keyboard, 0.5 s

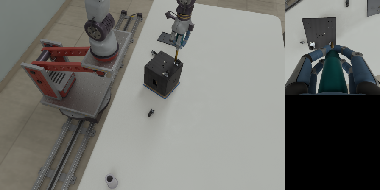R 175 701 747, 1 100 0, 63 0 77, 5, tips 20 -11 145, 18 11 145, -18 10 145, -18 -11 145. Base. Camera 1001, 0 84 54, 100 0 0

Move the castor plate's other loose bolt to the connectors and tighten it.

> d1 f1 w3 x5
